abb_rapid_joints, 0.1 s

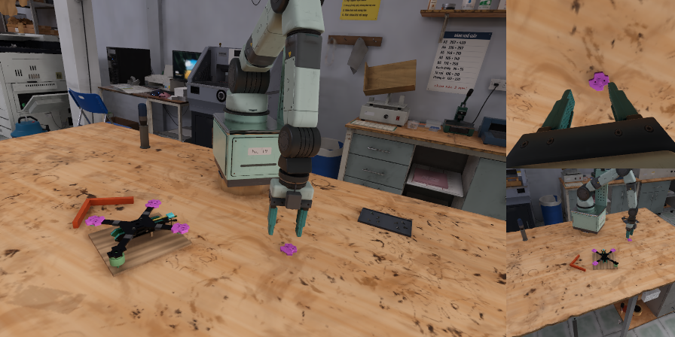R joints -92 50 -2 116 -3 13 18, 7 392 821, 4 2 -100, -97 25 -4, 58. Camera 286 953 1220, -29 -88 -37, -96 29 7
MoveAbsJ [-92.3,49.6,-2.4,116.4,-2.7,13.1,17.7], vmax, fine, tool0;
g_MoveTo 58.5;

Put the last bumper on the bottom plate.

MoveAbsJ [-91.5,50.3,0.0,115.8,-1.6,13.7,18.0], vmax, fine, tool0;
